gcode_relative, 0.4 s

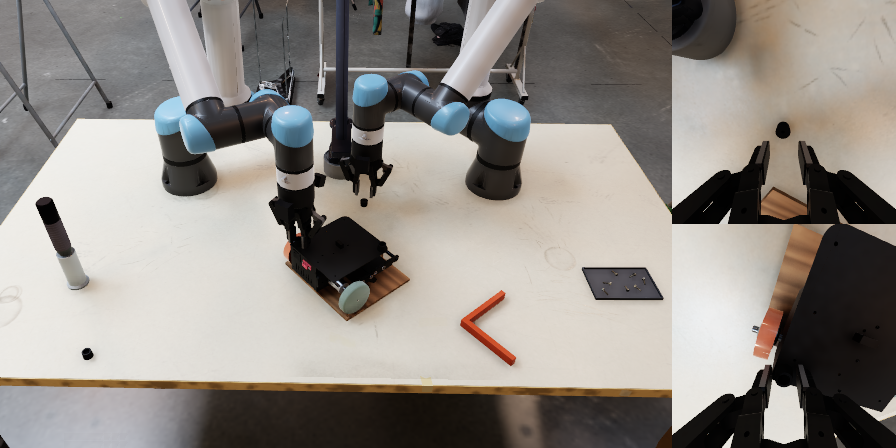R 417 -88 118, 0 0 -100, 50 86 0, 27. L 169 62 64, 0 -1 -100, 25 97 -1, 33. Camera 1334 13 937, -76 -2 -65, -2 100 0

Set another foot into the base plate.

T1 G91 G1 X0.0 Y-0.1 Z0.0
T2 G91 G1 X-2.4 Y-1.0 Z-14.2 A0.3 B-0.3 C-0.3 S32.5
